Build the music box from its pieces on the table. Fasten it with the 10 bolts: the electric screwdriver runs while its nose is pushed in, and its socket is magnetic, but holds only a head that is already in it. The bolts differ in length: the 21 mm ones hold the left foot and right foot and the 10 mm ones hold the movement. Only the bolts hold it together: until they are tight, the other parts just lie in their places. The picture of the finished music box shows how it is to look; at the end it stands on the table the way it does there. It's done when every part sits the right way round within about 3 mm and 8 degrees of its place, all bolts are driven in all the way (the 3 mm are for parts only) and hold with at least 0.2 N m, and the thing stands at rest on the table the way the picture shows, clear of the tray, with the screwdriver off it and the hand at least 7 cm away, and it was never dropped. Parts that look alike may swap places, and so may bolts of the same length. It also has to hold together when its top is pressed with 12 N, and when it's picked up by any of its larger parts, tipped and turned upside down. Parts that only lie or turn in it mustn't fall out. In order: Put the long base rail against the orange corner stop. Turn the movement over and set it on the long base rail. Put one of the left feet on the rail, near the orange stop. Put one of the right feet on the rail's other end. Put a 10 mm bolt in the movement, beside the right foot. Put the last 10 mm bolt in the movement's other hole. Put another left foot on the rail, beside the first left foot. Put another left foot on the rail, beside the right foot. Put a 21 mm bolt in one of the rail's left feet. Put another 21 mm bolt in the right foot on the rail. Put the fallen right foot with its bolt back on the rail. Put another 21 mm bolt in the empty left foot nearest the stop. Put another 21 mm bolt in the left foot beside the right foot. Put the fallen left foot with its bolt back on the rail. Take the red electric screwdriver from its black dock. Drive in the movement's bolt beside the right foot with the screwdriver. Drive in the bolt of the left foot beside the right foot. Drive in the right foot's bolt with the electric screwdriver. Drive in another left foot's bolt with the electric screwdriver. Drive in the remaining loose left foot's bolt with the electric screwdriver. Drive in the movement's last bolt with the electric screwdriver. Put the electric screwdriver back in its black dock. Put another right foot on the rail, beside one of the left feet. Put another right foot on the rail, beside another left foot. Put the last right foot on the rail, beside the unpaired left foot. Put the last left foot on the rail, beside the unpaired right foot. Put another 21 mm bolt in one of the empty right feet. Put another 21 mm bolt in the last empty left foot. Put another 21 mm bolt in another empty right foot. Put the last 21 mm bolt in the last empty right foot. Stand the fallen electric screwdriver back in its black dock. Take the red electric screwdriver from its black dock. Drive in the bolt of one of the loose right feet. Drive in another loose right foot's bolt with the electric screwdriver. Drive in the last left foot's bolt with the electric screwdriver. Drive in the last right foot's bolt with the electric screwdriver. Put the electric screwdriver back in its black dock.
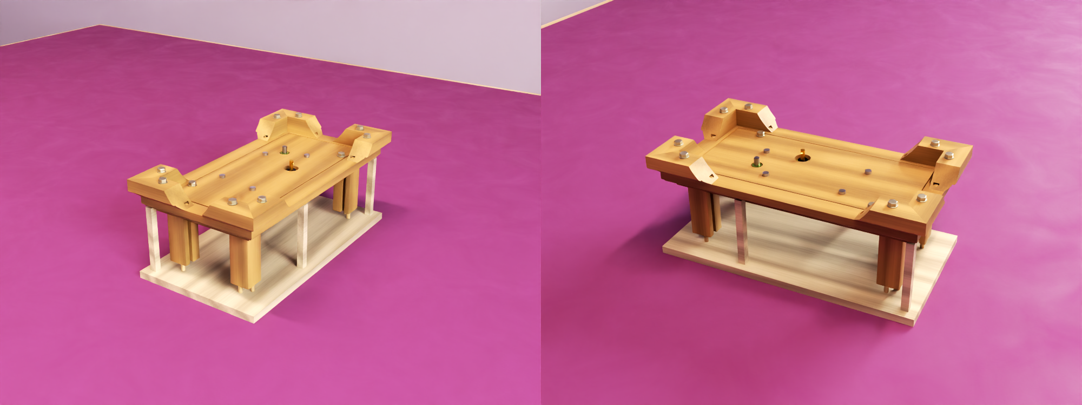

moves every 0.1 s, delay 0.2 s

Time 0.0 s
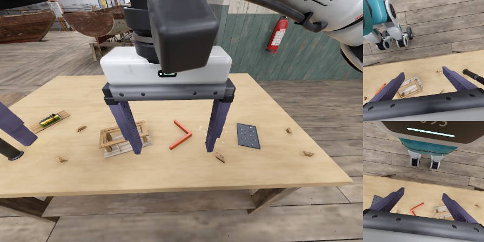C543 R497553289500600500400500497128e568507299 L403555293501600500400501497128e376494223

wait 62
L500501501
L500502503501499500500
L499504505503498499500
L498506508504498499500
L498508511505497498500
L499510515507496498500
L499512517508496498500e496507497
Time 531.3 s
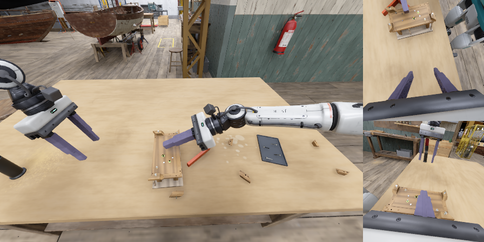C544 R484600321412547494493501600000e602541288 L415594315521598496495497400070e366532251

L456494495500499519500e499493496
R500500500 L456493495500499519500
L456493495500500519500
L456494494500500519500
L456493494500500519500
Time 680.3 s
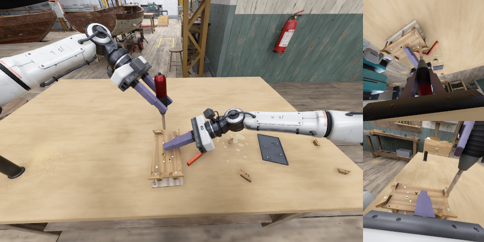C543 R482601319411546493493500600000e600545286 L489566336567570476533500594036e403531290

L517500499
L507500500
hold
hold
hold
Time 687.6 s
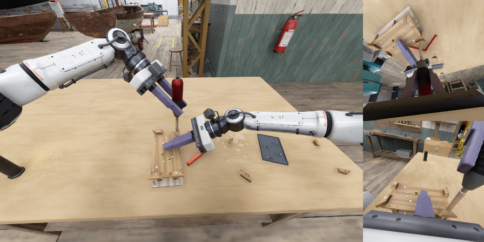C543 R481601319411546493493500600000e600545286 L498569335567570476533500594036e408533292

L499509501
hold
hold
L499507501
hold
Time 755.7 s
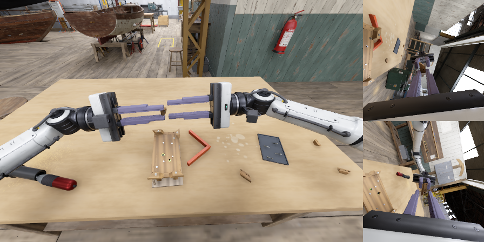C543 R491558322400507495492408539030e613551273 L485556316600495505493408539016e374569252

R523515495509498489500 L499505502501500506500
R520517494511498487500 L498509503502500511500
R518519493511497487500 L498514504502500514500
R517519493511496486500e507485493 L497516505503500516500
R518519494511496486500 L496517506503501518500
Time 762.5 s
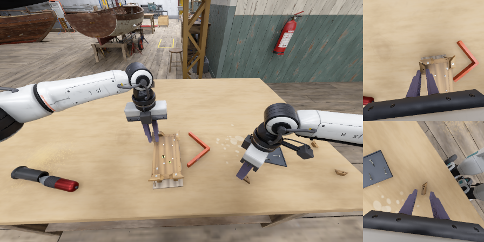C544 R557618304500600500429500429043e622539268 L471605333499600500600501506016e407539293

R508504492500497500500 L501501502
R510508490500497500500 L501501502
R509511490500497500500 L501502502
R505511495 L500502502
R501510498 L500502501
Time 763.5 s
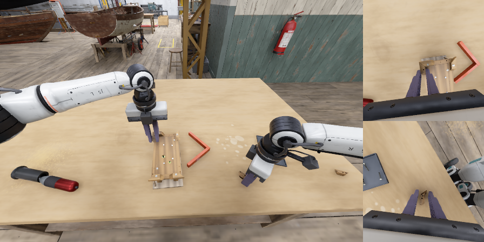C544 R561625299500600500433500425033e625541263 L471607334499600500600501506016e408540293

L500500501
L499501501
L499501500
L500502500
hold
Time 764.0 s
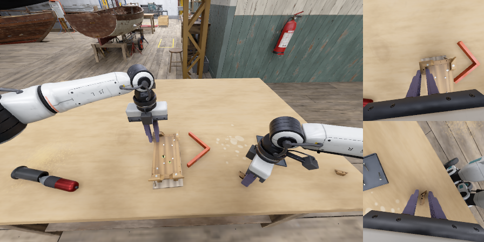C544 R561625299500600500433500426033e625541263 L471607334500600500600500506016e408540293

L500502500
R500500500500500500478
hold
hold
hold
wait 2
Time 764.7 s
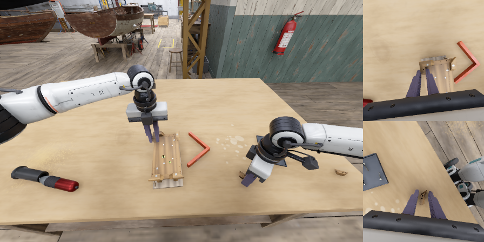C544 R561625299500600500433500426017e625541263 L471607334499600500600501506016e408540293

hold
R500500501500500500494
hold
hold
R500500500
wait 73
L500502500499500500514
L500502500499500500509
hold
hold
hold
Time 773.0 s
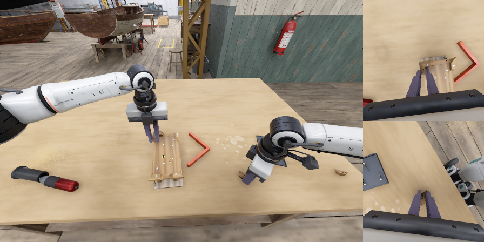C544 R561625299500600500433500426017e625541263 L471607334499600500600501506016e408540293

hold
hold
R500498500 L500498500
R500494500 L500496500
R499488500 L500490500501501500500
R497483501499501502500 L500482500501502500503
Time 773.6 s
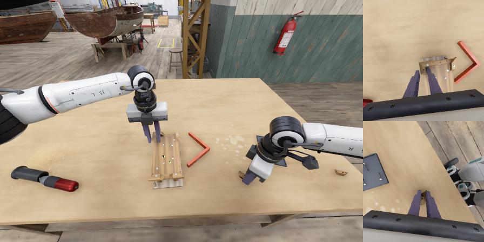C544 R561624299500600500433500426017e625541263 L471607334499600499600501506025e408540293

R493482503498503505500 L500478500501504498500
R488483505497505508500 L500478501501508496500
R482485507496508511500 L499482501502512494500
R479486509495510513500 L499487501502514493500
R477487509494510514500 L500490502503516493500
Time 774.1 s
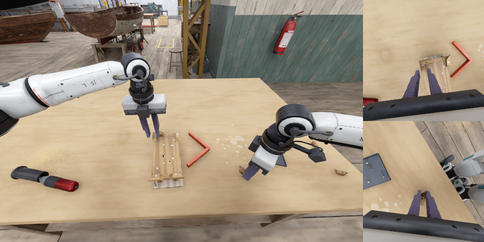C544 R557615301491600497429492430017e625539262 L471597334504600501600496496028e404536292

R476486509494510514500 L500491502504516493500
R476486510494510514500 L500491501505516492500
R477486510493510514500 L499491501505516492500
R477486509492509514500e498500504 L499490502505516493500
R477485509492509514500 L500490502506516493500
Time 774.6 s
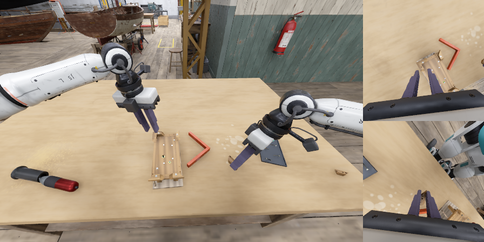C544 R545607306465593490423465447017e625540263 L471591335519598506593484466028e397538288

R477485510491509514500 L500490501507516493500
R477485510490509514500 L499490501507515493500
R477485510490508514500 L499491502507515493500
R477485509490508513500 L500490502508515494500
R477485510489508513500 L500490501509515494500
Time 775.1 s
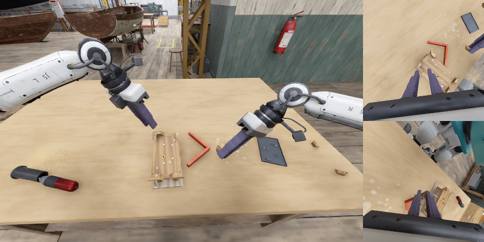C544 R532599312440578484428438468017e622542267 L470586336534594509576479438028e390540283

R478484509489507513500 L499490501509515494500
R478484509489506513500 L498490502509514494500
R479485510488506513500 L499490502509514494500
R479485510487506513500 L500490501510514494500
R478484509487505513500e490509509 L500489502511514494500
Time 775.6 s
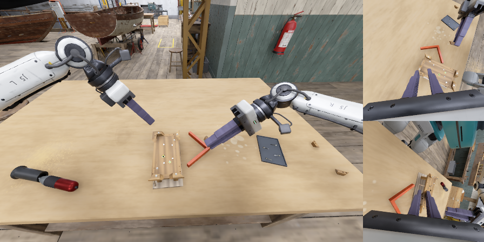C544 R520591317420557479444418492017e618547272 L470580337548587513552484416028e385542278

R479483510488505513500 L499489501511513494500
R480484511487505512500 L499489502511513494500
R480484510486504512500 L499490502512513495500
R479483510487503513500 L499489502513513495500
R479483509487502513500 L499490501513512494500
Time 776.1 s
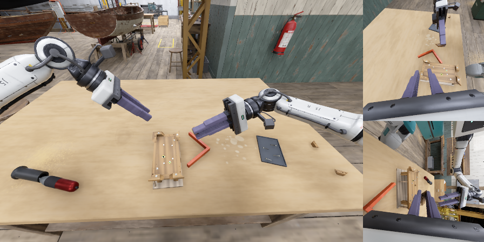C544 R509582323408530476466408518017e611554278 L470575338561578516528498404028e380546274

R480483509486502512500 L499490501513512494500
R481483510486501512500 L499489501513511495500
R481483510486501512500 L499489501513511495500
R481484510486500512500 L499489501514511495500
R481484511486499513500 L499489501515510495500
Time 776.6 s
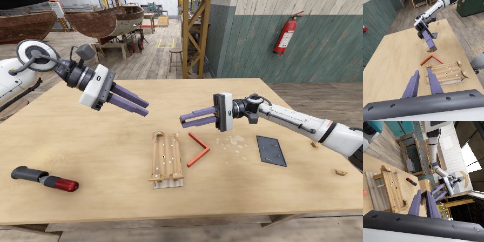C544 R498573329403501475488410543017e601562283 L469569338572566519506521402028e377549269

R481483511486499513500e474512510 L499489501515510495500
R482483511486499512500 L499489501515509496500
R483484511487498511500 L498489501515509496500
R484486510488497511500 L498489501515509495500
R487489508491498509500 L500491502514507496500
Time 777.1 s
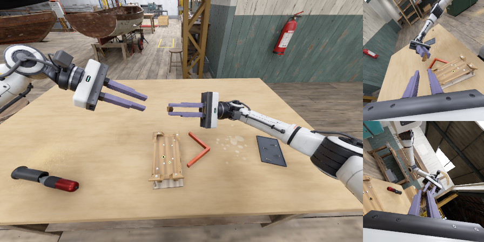C544 R488565335407472476507424565017e587569288 L468563339582554522492548413028e375553265

R491491505494499506500 L504494503513506497500
R496495503496500503500 L509498503509504497500
L512503504505502498500
L512505504
L510504502
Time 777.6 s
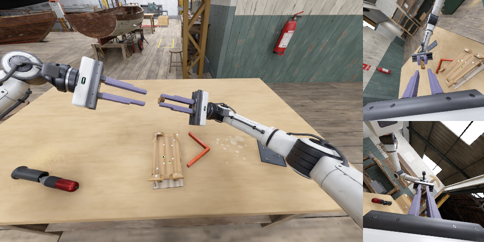C544 R483560338412457478513434574017e580572290 L471560340588543523487566426028e376557265

L505502501500500500500
hold
hold
hold
hold
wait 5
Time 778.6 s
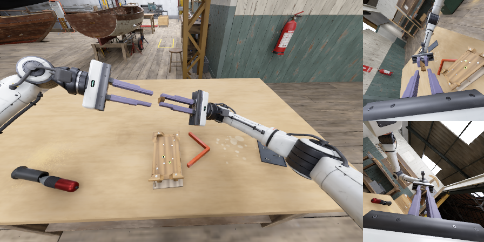C544 R483560338412458478513434574017e580572290 L474561341588542522486567427028e377558266

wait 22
L502500501e499497501
L503501501
L505503502
L507504502501499500500
L509505503
L510505503
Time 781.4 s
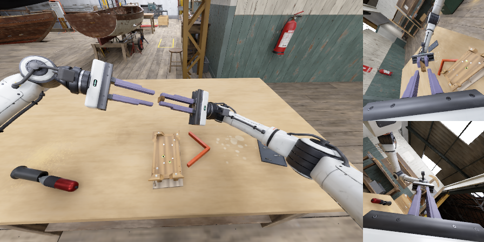C544 R483559338412458478513434574017e580572290 L476561342588542523487568428028e378557267

L509504503
L507503502
L505502501
L503502500
L502501500
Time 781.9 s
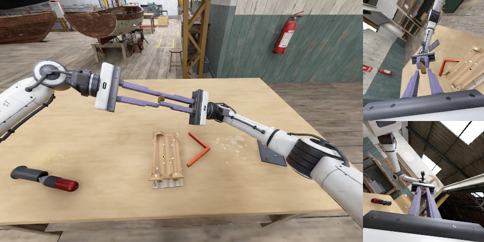C544 R483559338412458478513434574017e580572290 L480563343588542524487568428028e380558269

hold
L500500500
L499500500500500501482
hold
L500500500500500500500
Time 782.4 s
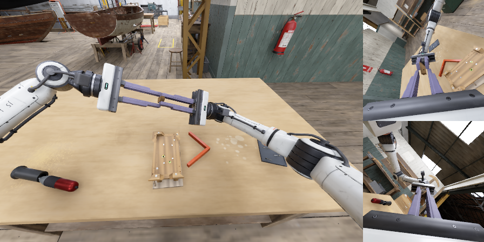C544 R483559338412458478513434574017e580572290 L481564343587543524487568428028e380558270

hold
hold
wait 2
L500500501500500500494
hold
hold
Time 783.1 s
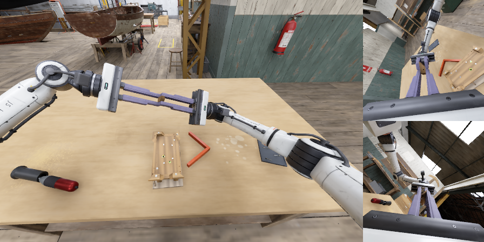C544 R483559338412457478514434574017e580572290 L481564343587543523486568428016e380558270

L500499500
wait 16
R500501499500499500515
R500501499500499500513
hold
hold
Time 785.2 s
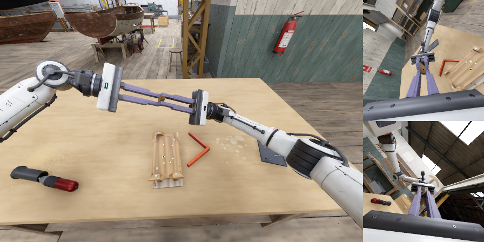C544 R483559338412457478513434574017e580572290 L481564343587543524486568428016e380558270

hold
hold
R500499501
R502500501
R505501502 L500501500
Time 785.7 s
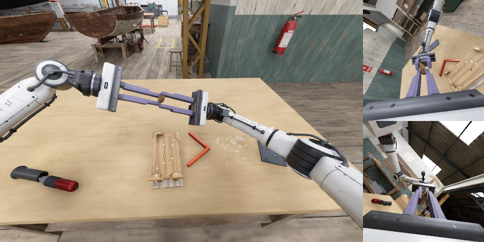C544 R483560338412457478513434574030e580572290 L481563343587543524487568428016e380558270

R511505504
R517509505500500500513
R524512505499500498500
R529513505497499496500
R531512503494497493500 L501502500499499501500
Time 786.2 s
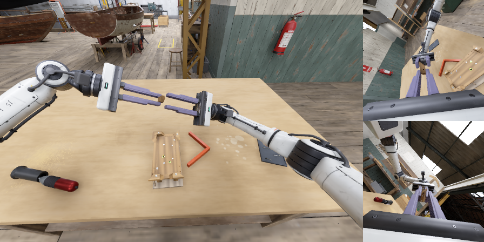C544 R490563340412458478512435575030e582573289 L481564343587543523486568428016e380558270

R530512501492495490500e518487498 L501505500497498503500
R529510500491495488500 L502510500494498507500
R528510499489495487500 L503515500491497510500
R528510498489496486500 L504518501490496512500
R528509498489496486500 L503519501489495513500
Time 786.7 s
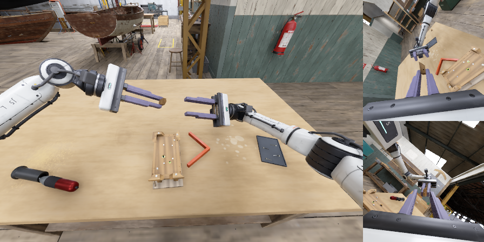C544 R507570340407472477495447585043e592567287 L482568343582553522483560422016e382555273

R528509498488497486500 L503518501489494514500
R527509499488498486500 L503519501489493514500
R527510498488498486500 L503519500490493514500
R527510498488498486500 L503519499490493514500
R528510499489499486500e512483497 L502518500491493514500
